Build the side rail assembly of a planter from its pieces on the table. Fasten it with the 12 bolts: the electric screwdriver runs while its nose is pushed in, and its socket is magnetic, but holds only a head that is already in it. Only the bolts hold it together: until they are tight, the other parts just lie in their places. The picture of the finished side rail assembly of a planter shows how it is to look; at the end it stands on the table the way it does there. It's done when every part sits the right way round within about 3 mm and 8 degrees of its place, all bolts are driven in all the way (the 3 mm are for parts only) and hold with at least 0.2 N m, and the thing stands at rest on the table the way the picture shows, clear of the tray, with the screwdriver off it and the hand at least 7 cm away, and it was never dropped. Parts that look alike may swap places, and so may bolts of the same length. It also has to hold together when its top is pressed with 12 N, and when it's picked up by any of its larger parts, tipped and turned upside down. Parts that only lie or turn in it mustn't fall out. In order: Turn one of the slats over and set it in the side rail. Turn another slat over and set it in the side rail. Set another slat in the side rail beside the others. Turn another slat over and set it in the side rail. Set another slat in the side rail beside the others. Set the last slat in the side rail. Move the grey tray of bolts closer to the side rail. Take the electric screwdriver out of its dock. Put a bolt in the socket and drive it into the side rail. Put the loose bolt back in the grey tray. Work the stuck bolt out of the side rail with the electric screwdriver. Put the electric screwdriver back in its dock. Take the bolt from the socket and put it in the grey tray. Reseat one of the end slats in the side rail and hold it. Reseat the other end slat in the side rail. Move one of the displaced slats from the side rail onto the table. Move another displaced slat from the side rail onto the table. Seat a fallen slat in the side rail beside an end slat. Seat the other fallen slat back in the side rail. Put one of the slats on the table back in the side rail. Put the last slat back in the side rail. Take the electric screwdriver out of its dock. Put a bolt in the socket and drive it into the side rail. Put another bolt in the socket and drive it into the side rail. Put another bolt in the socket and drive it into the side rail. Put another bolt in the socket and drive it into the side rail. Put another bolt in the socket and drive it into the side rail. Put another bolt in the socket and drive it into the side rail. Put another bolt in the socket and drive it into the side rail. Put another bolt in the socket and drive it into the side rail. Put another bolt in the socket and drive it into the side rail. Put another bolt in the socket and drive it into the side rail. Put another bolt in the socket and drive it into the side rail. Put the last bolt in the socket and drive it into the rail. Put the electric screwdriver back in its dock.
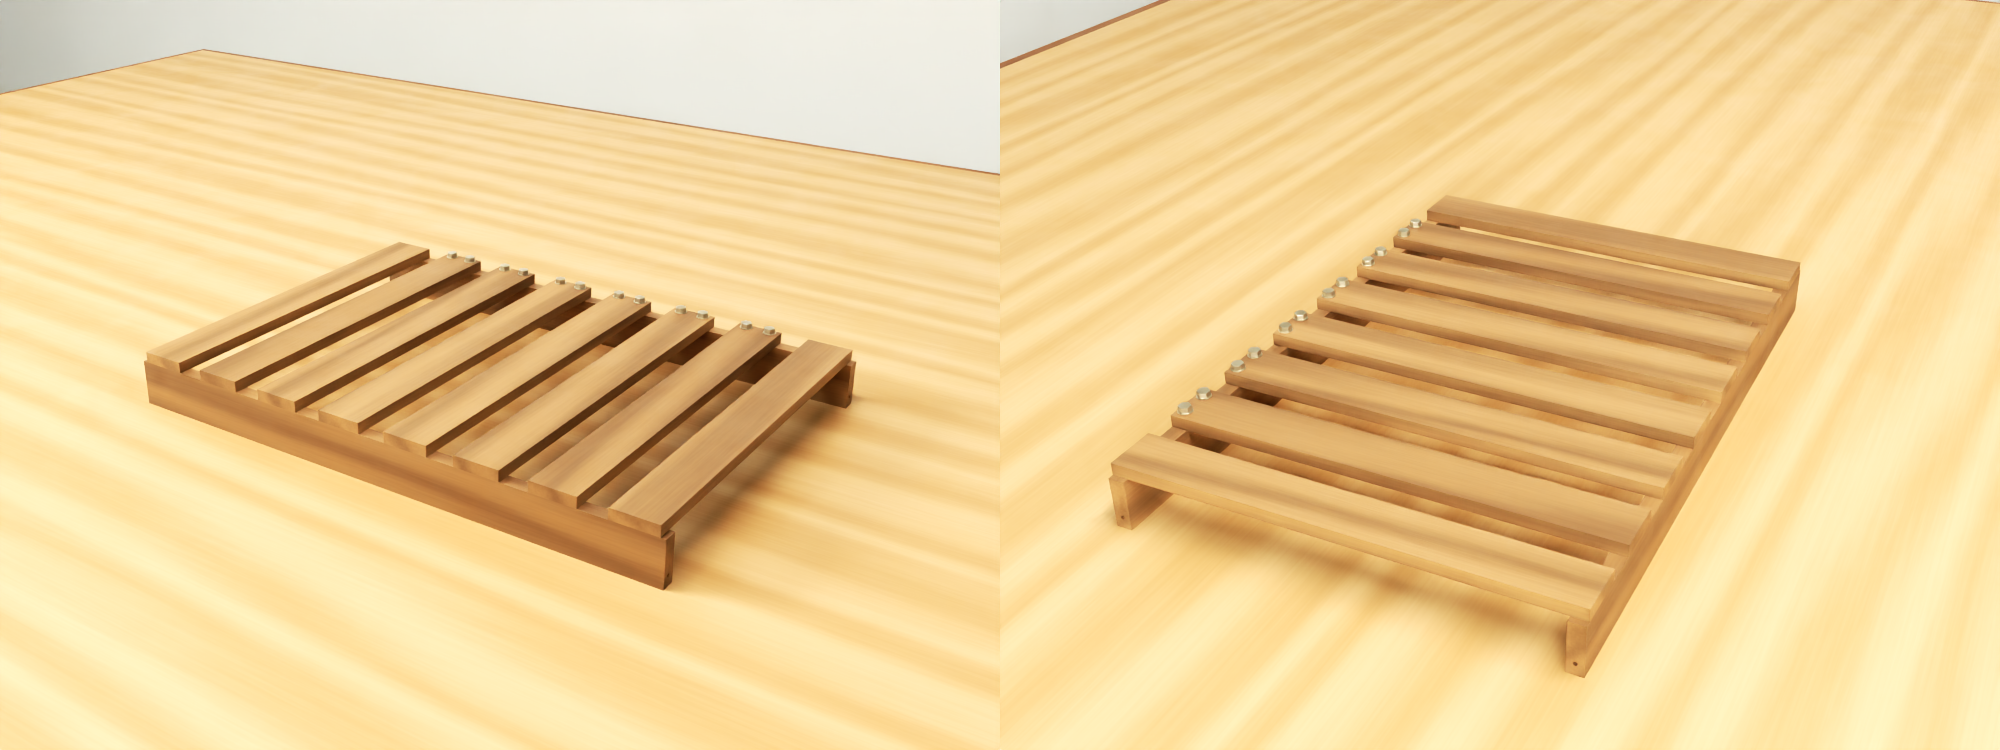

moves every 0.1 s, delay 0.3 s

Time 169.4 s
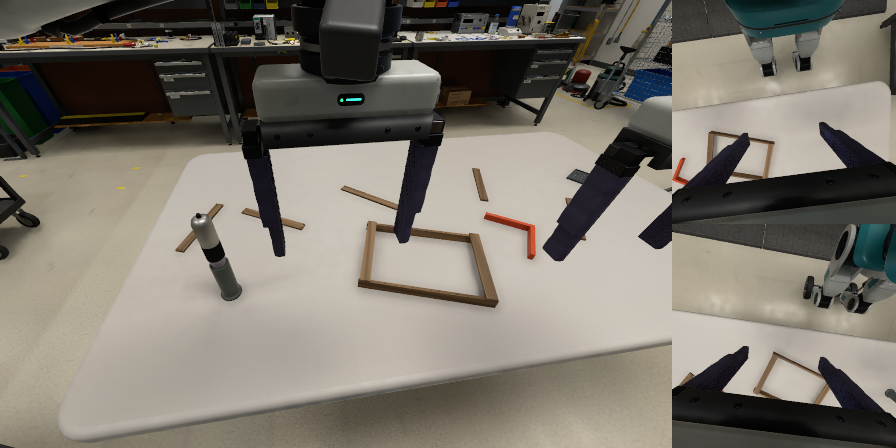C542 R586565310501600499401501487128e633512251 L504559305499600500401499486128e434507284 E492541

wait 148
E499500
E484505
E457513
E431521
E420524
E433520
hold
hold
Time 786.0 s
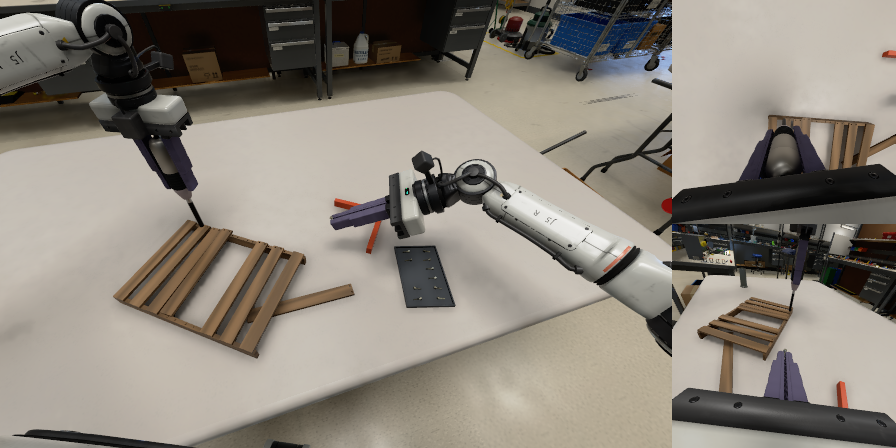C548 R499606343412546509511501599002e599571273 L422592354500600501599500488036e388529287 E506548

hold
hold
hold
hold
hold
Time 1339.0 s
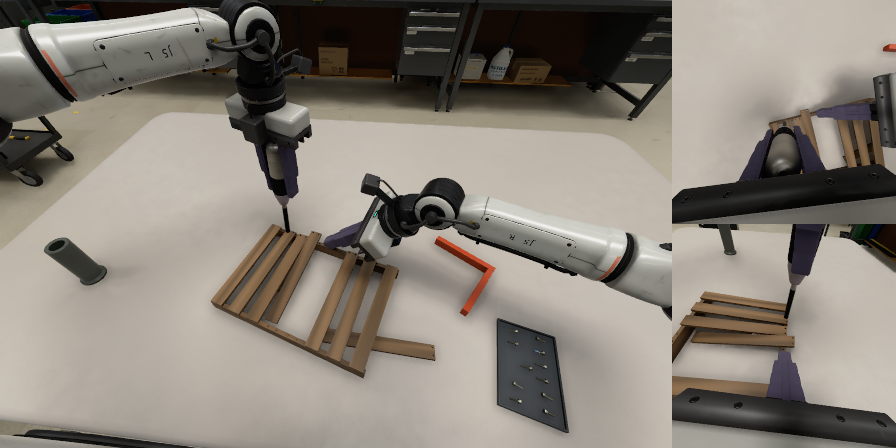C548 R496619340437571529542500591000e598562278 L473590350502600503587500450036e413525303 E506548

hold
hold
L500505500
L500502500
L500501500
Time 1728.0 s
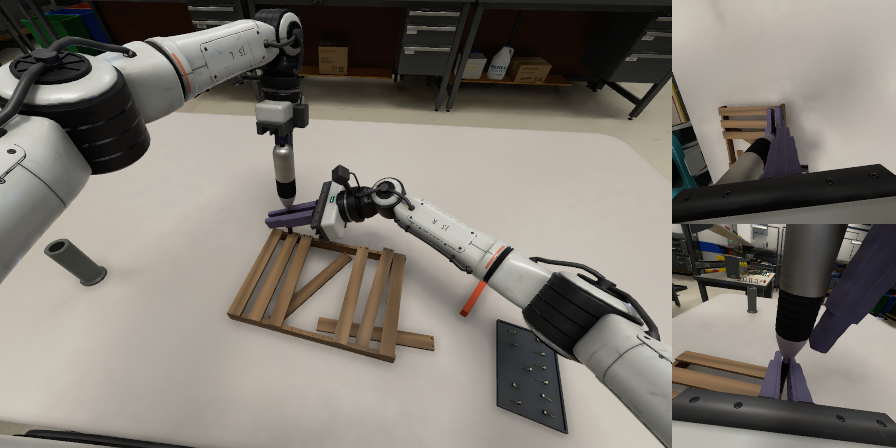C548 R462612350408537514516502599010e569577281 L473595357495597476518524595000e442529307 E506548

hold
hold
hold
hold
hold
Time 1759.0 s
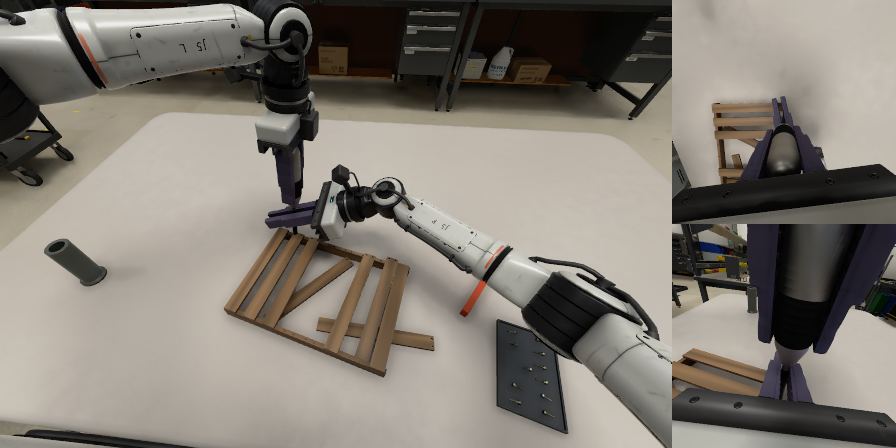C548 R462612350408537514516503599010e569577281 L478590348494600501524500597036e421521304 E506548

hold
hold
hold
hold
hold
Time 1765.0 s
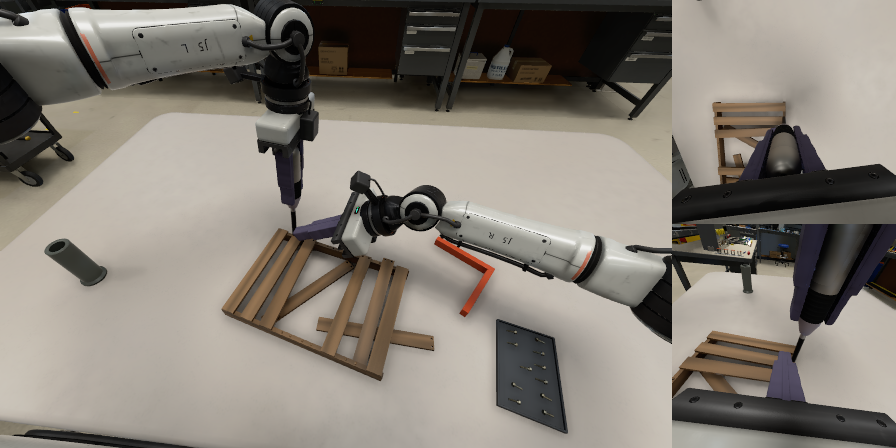C548 R479612340420554526532502595000e593565279 L478590347493600500524502597036e422521304 E506548

R490503504
R491502503
R494501502
R497501501
hold
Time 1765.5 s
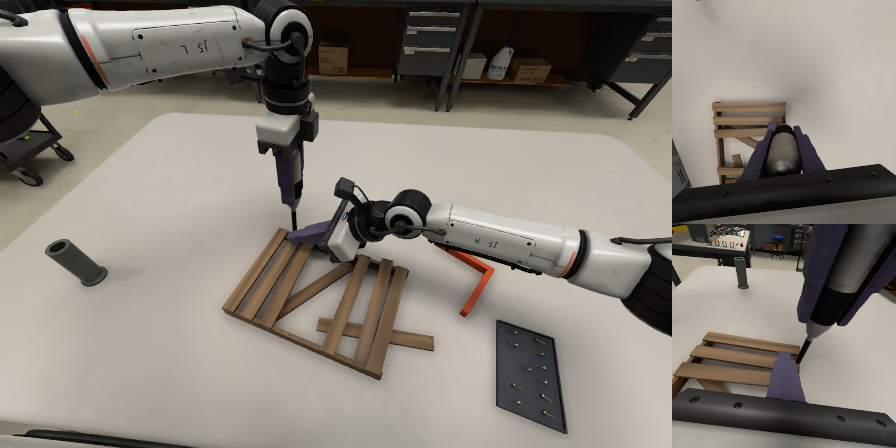C548 R475615340423557529536502593000e590563281 L478590348493600501524501597036e421521304 E506548

hold
hold
hold
hold
hold
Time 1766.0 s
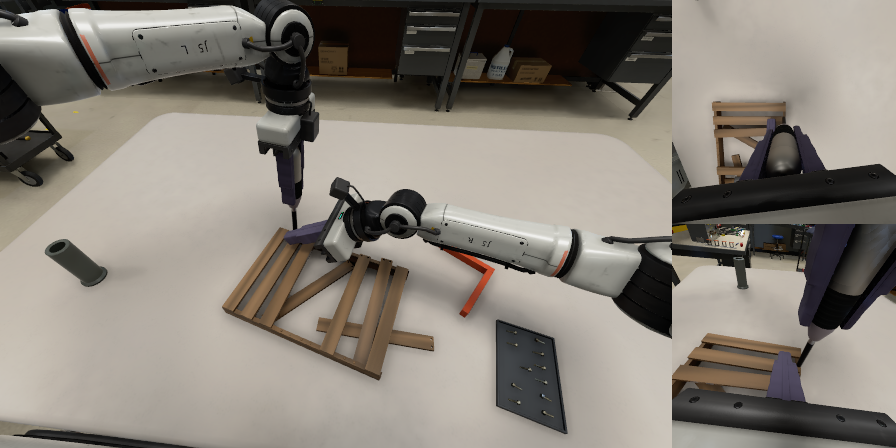C548 R474615340423557529536502593000e588564282 L478590348493600501524500597036e421521304 E506548

hold
hold
hold
hold
hold
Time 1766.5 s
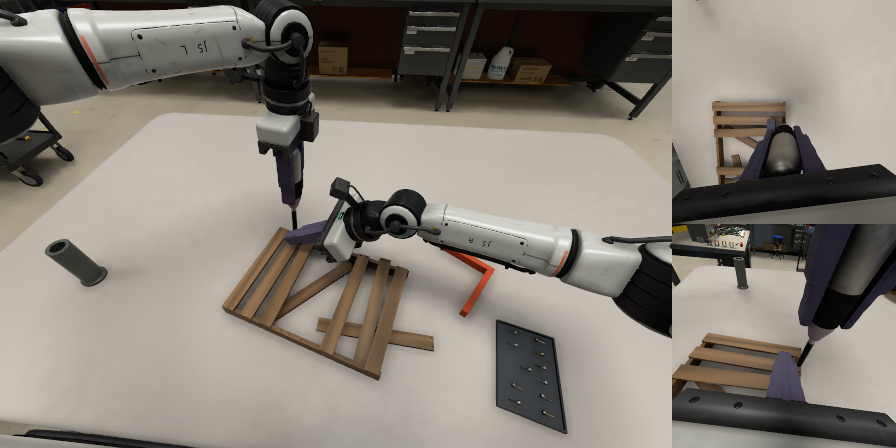C548 R474615340423557529536502593000e588564282 L478590348493600502524500597036e421521304 E506548

hold
hold
hold
hold
hold
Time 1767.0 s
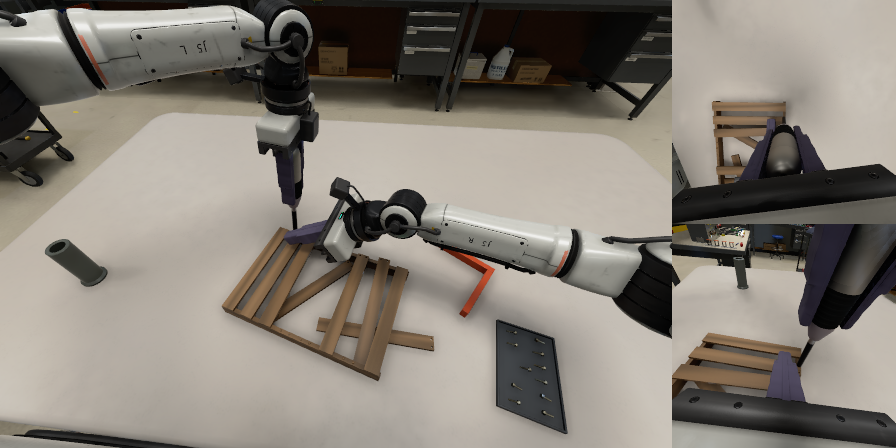C548 R474615340423557529536502593000e588564282 L478590348493600502524500597036e421521304 E506548

hold
hold
hold
hold
hold
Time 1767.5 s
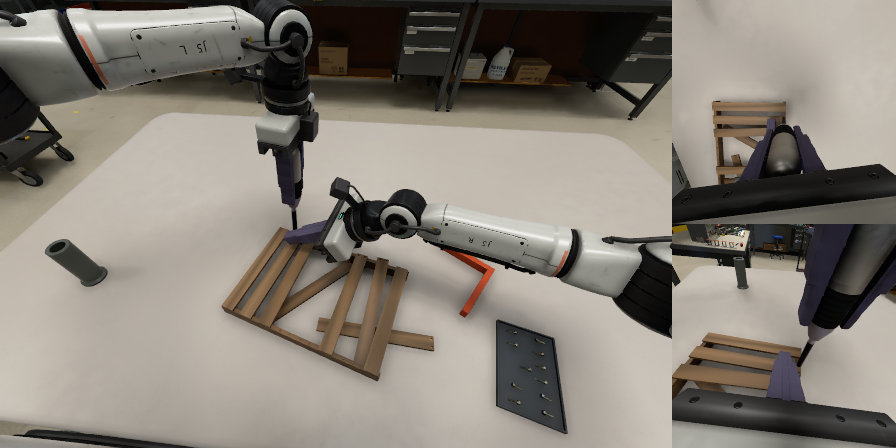C548 R474615340423557529536502593000e588564282 L478590348493600502524500597036e421521304 E506548

hold
hold
hold
hold
hold
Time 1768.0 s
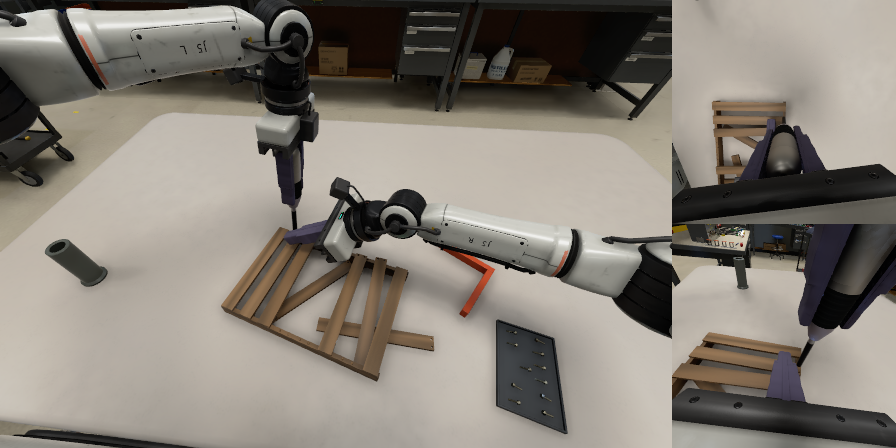C548 R474615340423557529536502593000e588564282 L478590348493600502524500597036e421521304 E506548

hold
hold
hold
hold
hold
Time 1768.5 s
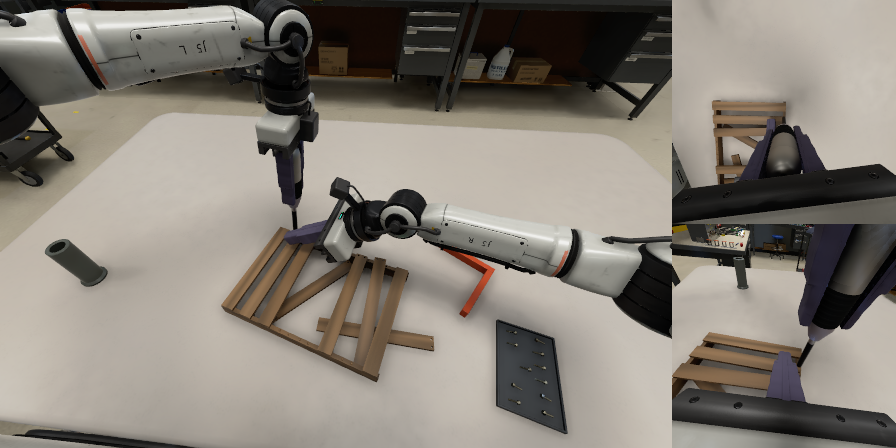C548 R474615340423557529536502593000e588564282 L478590348494600501524500597036e421521304 E506548

hold
hold
hold
hold
hold
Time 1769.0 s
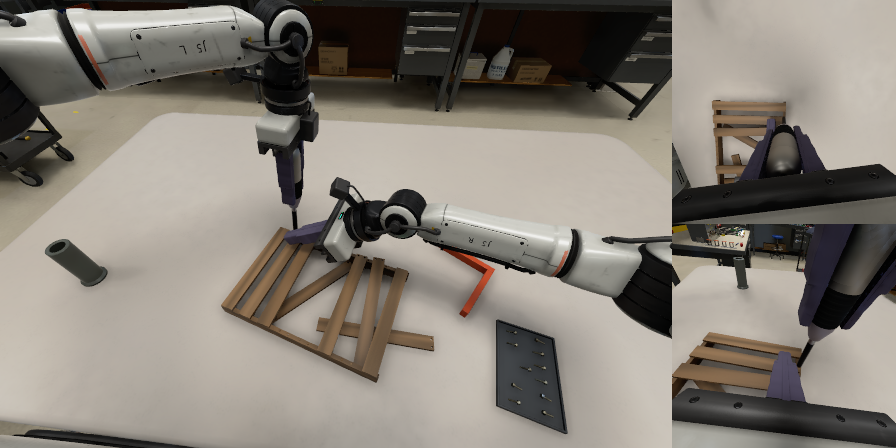C548 R474615340423557529536502593000e588564282 L478590348494600501524500597036e421521304 E506548

hold
hold
hold
hold
hold
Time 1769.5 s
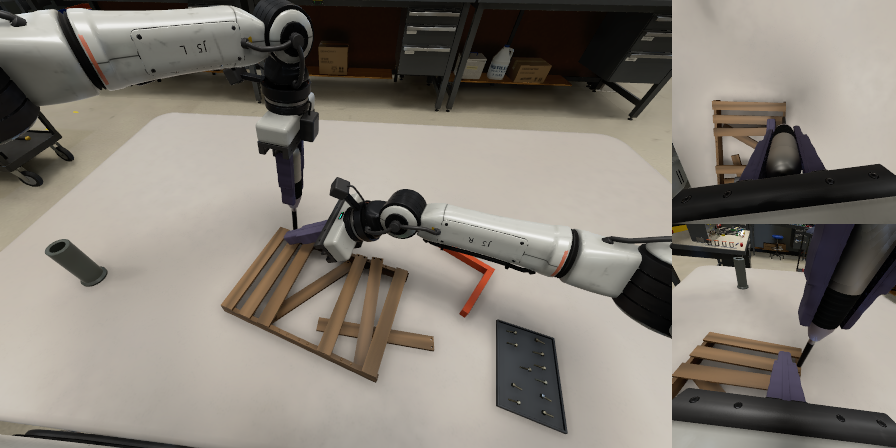C548 R474615340423557529536502593000e588564282 L478590348493600502524500597036e421521304 E506548

hold
hold
hold
hold
hold
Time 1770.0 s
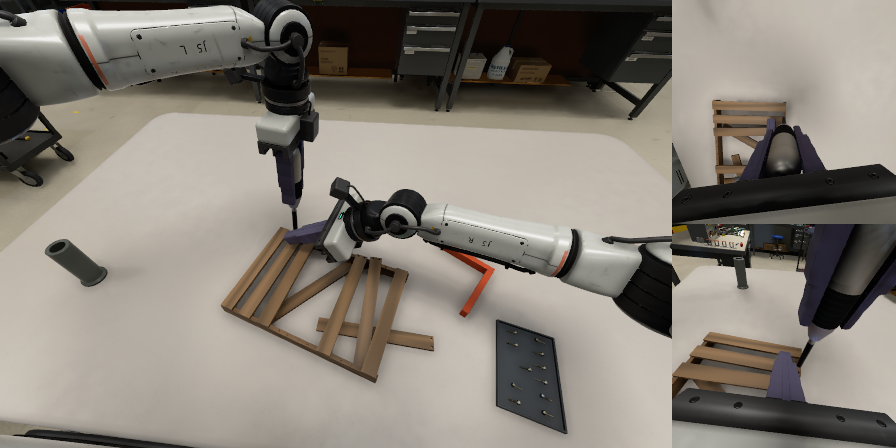C548 R474615340423557529536502593000e588564282 L478590348494600501524500597036e421521304 E506548

hold
hold
hold
hold
hold
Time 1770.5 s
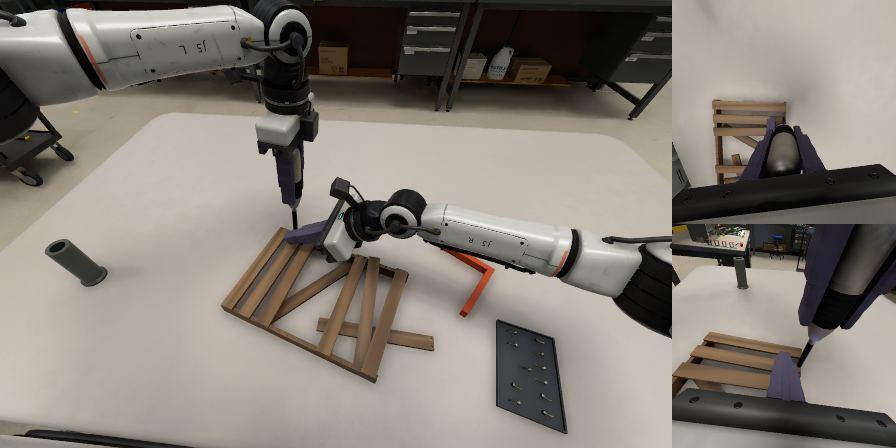C548 R474615340423557529536502593000e588564282 L478590348493600501524500597036e421521304 E506548

hold
hold
hold
hold
hold
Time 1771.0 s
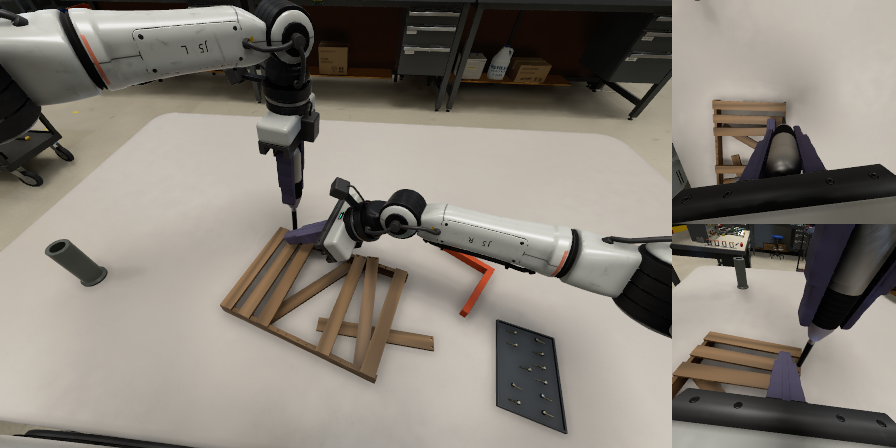C548 R474615340423557529536502593000e588564282 L478590348493600502524500597036e421521304 E506548

hold
hold
hold
R500501500
R500503500
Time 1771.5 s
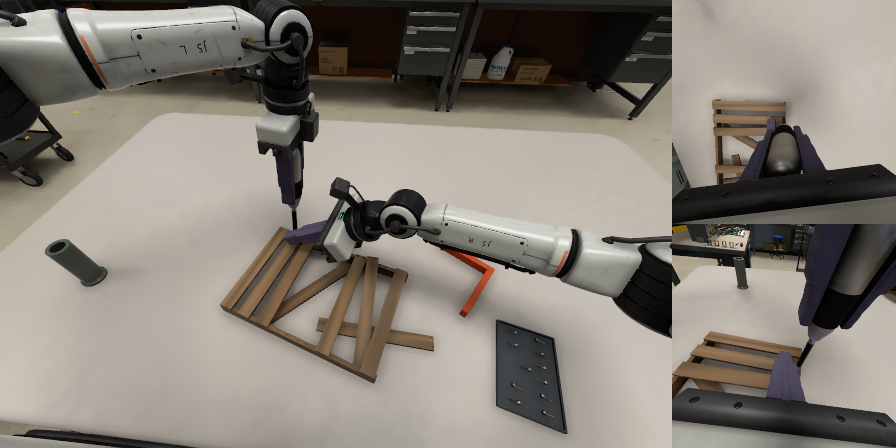C548 R474615340423557529536502593000e588564282 L478590348493600502524500597036e421521304 E506548

R501506500
R501508500
R501509500
R500508500
R500507500
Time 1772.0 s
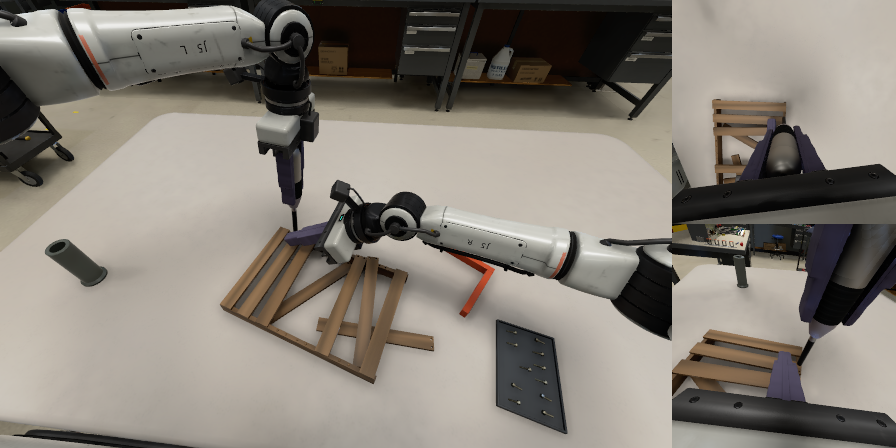C548 R474617340423557529536502593000e588564282 L478590348493600502524500597036e421521304 E506548

R501509499
R502511499
R502513499
hold
L500498500
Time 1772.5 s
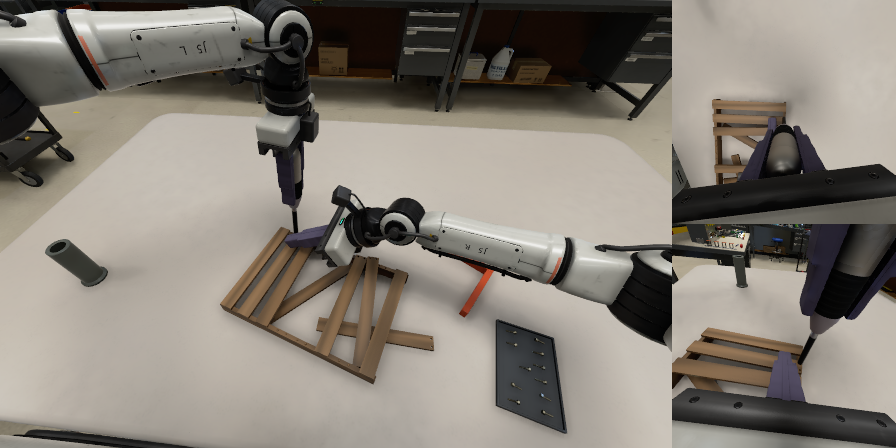C548 R474618341422555529536501593000e588566281 L478591348494600502524500597036e421521304 E506548

L500500500
L500498500
hold
hold
hold
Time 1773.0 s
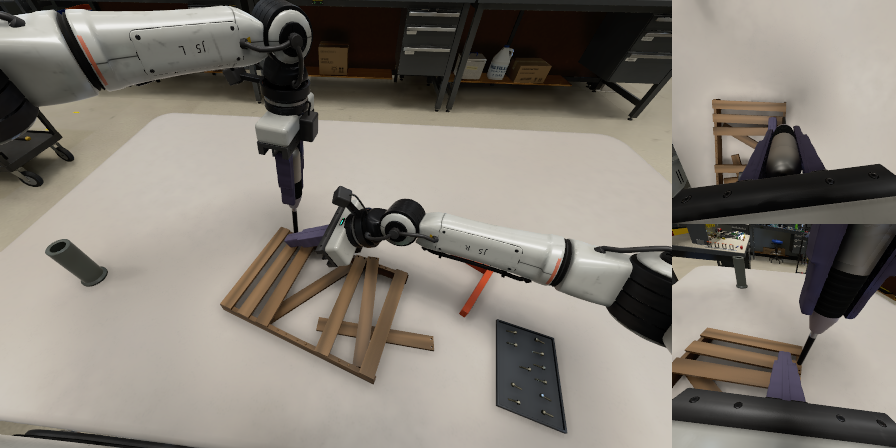C548 R474618341422554530536501593000e588567281 L478590348494600502524500597036e421521304 E506548

L499499500
hold
hold
hold
hold
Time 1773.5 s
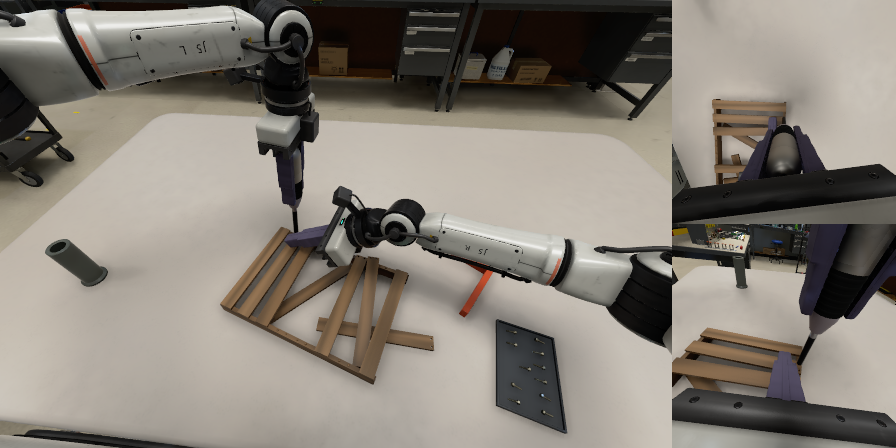C548 R474618341421554530536501593000e588567281 L478590348494600502525500597036e421521304 E506548

hold
hold
hold
hold
hold
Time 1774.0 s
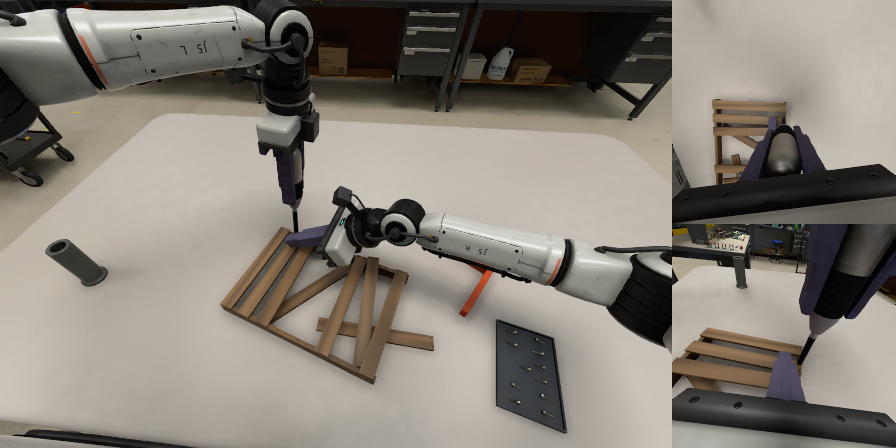C548 R474618341422554530536501593000e588567281 L478590348493600502525500597036e421521304 E506548

hold
hold
hold
hold
L499499500499500501500
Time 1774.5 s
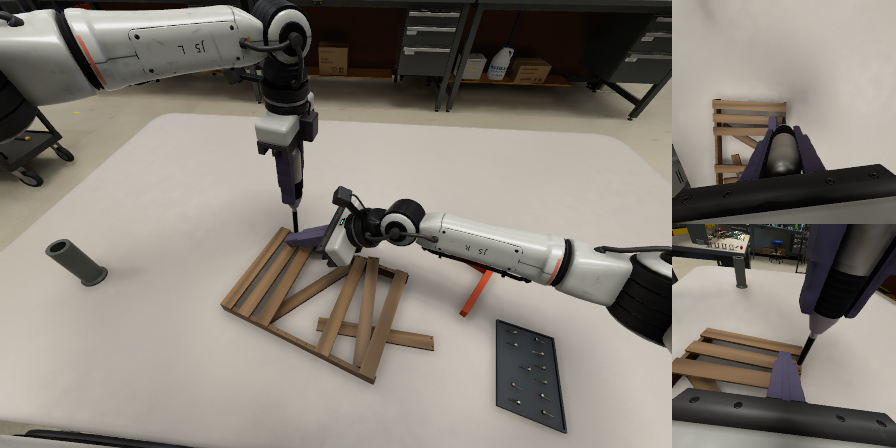C548 R474618341422554530536501593000e588567281 L478590348494600502524500597036e421521304 E506548

hold
L500499500498500501500
hold
L501498501497500501500
L501497501
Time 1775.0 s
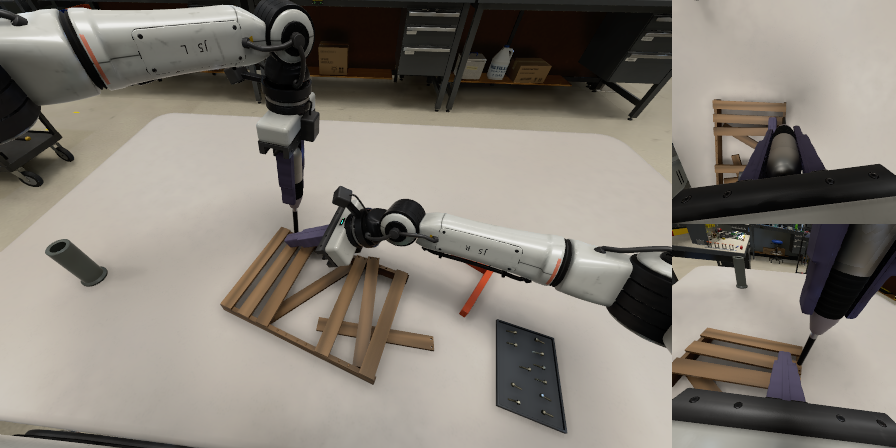C548 R474618341421554530536501593000e588567281 L478590348494600502524500597036e421521304 E506548

L500497501497500501500
R503513498498499497500 L500497501
hold
L500497501498500501500
hold
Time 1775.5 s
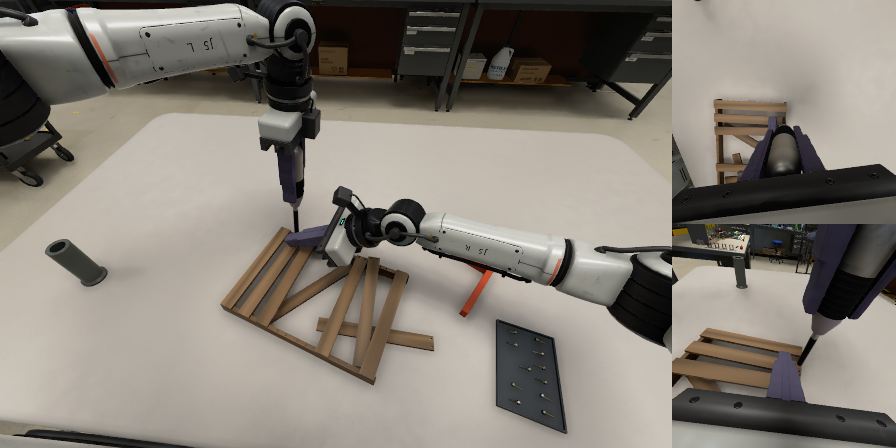C548 R474618341421554530536501593000e588567281 L479590349493600499524502597036e423521304 E506548

L499497500
hold
hold
hold
hold
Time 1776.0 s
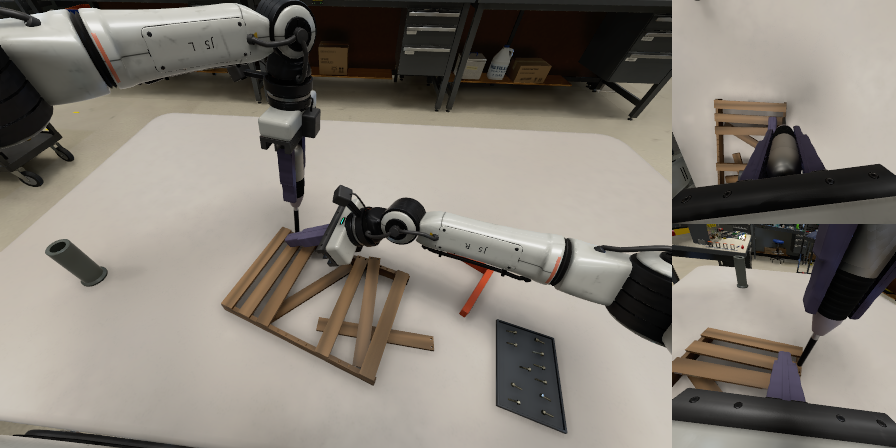C548 R474618341421555529535501594000e588567281 L479590349493600499525503597036e423521305 E506548

hold
hold
L499499499
L499498500
hold
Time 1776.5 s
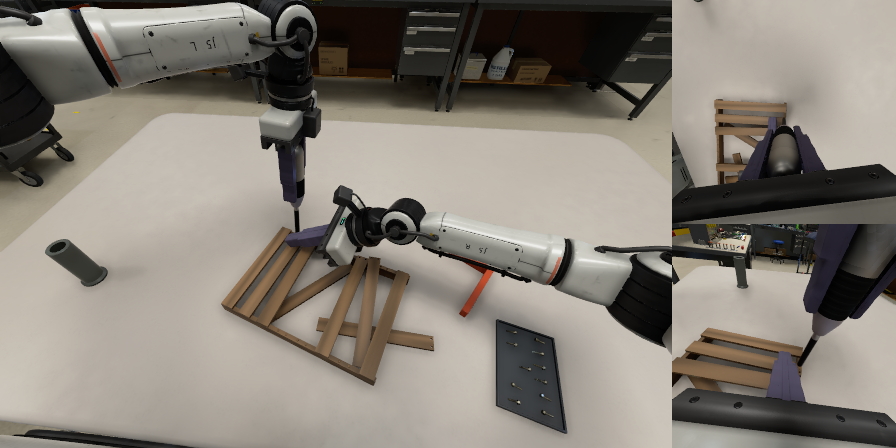C548 R474618341421554529535501594000e588567281 L479590349493600499525503597036e424521305 E506548

hold
L499498499
hold
hold
hold
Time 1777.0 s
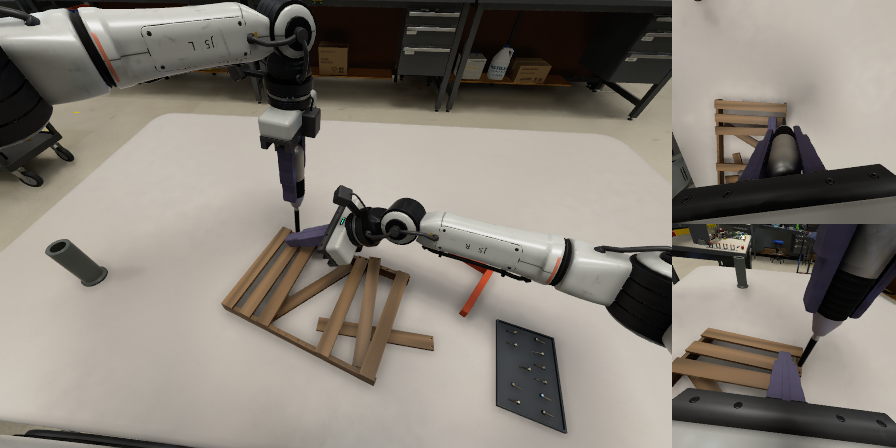C548 R474618341421555529535501594000e588567281 L479590349493600499525503597036e423521305 E506548

hold
L499498500
L499499500498500500500
L500497501497500501500
L500496501
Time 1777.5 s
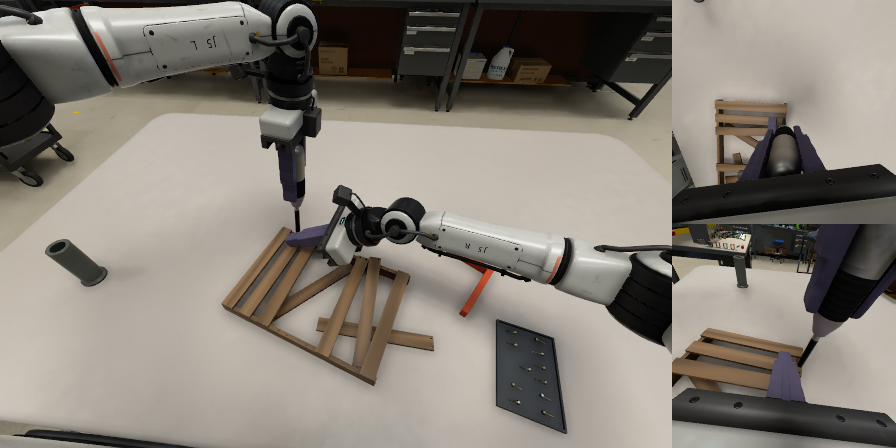C548 R474618341421555529535501594000e588567281 L479590349493600499525503597036e424521305 E506548

L500496501497500502500
L500496501
L500496500497500502500
hold
hold
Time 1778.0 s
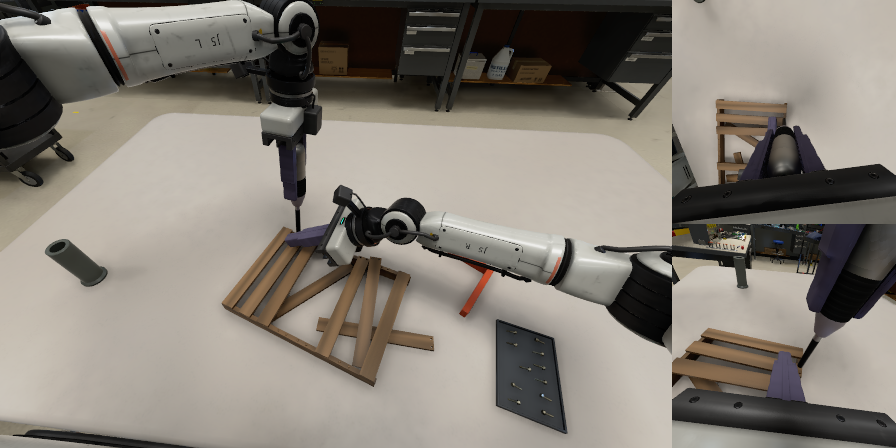C548 R474618341421554529535501594000e588567281 L479589350492600497525505597036e426521305 E506548

R502513497
hold
hold
hold
L500497500
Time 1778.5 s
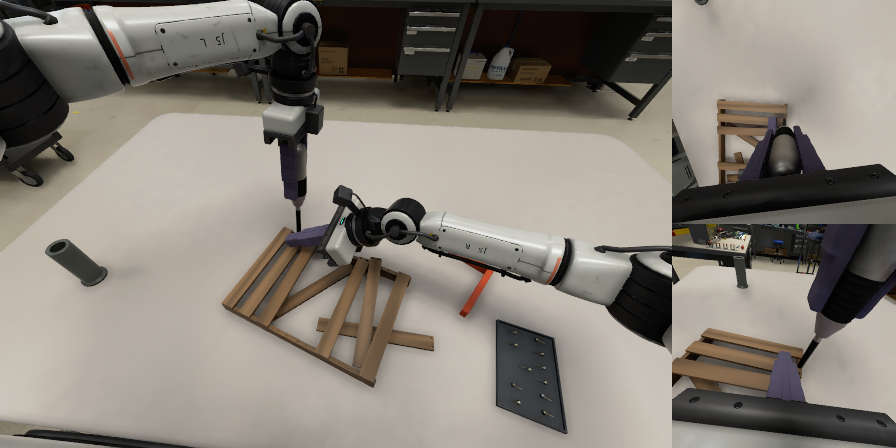C548 R474618341421555529535501594000e588567281 L479589350491600496524506597036e427521305 E506548

hold
hold
hold
L500497499499500501500
hold
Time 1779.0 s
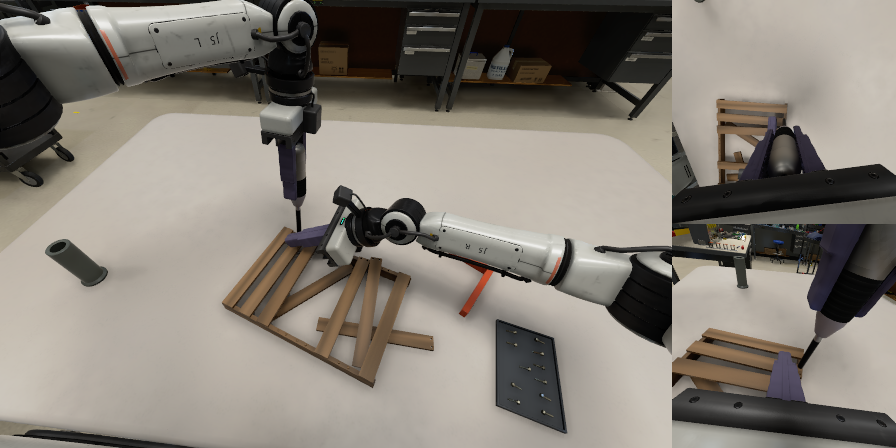C548 R473618341421554529535501594000e588567281 L479589350492600496524506597036e425521305 E506548

hold
hold
hold
L500499500
L500498500
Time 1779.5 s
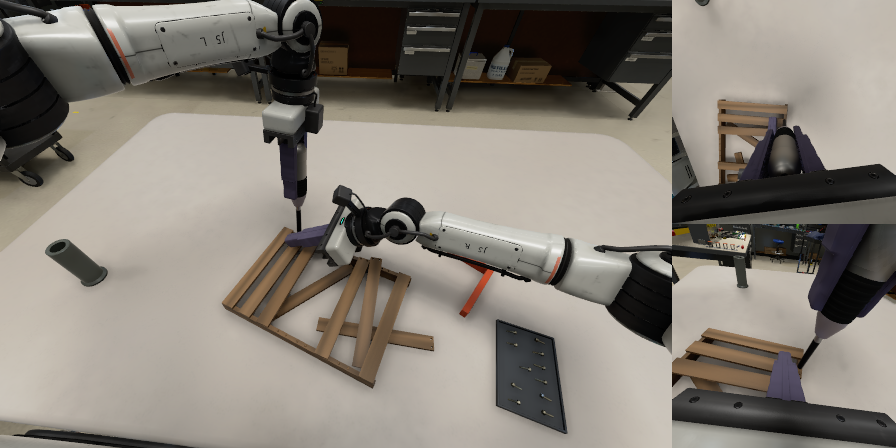C548 R474618341421555529535501594000e588567281 L479589350492600496524506597036e427521305 E506548

hold
hold
L501498501498500501500
L501497501498500501500
L500497500497500500500
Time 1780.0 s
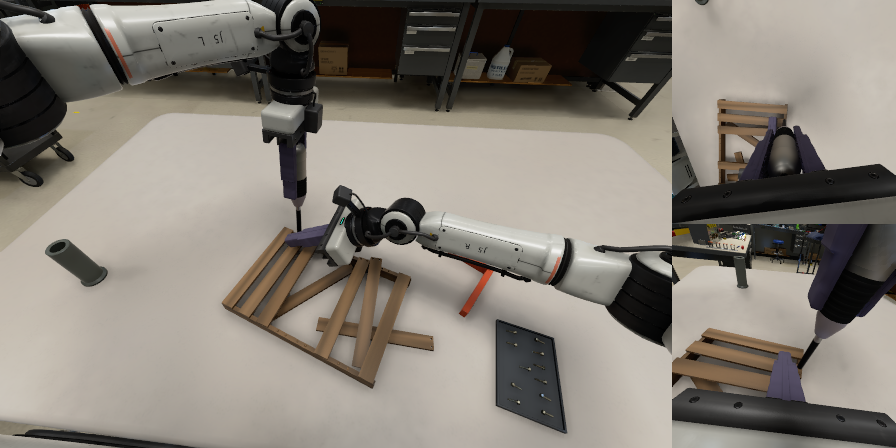C548 R474618341421555529535501594000e587567281 L479589350491600496524506597036e426521305 E506548

L500497501
L501496501497500500500
hold
hold
L500496499
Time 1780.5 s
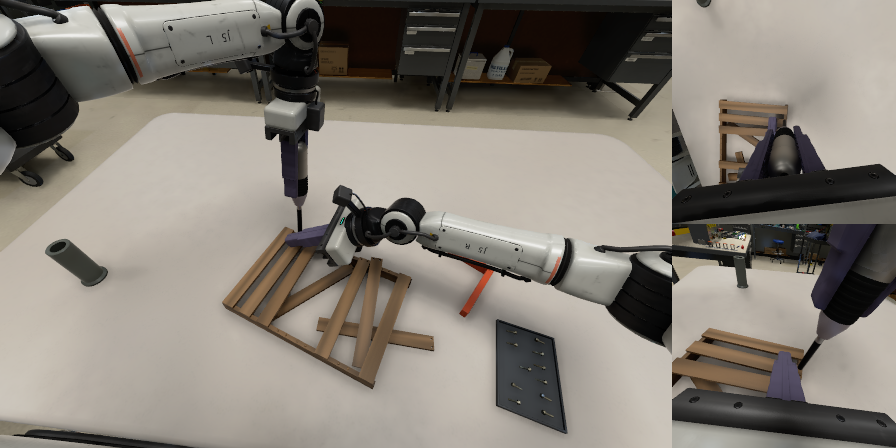C548 R474618341421555529535501594000e588567281 L479589350490599494524508597036e429521305 E506548

hold
hold
L501496499498500501500
hold
hold
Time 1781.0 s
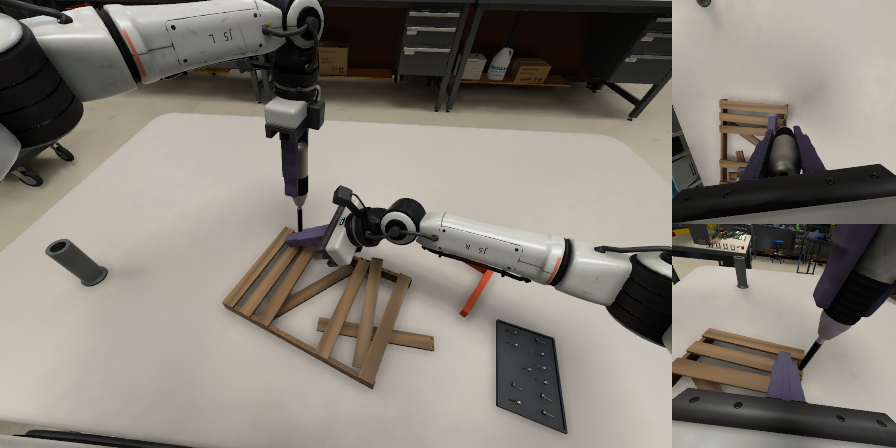C548 R474618341421554529535501594000e588567281 L480589351490599493524509597036e430521306 E506548

L500497499
hold
hold
hold
hold
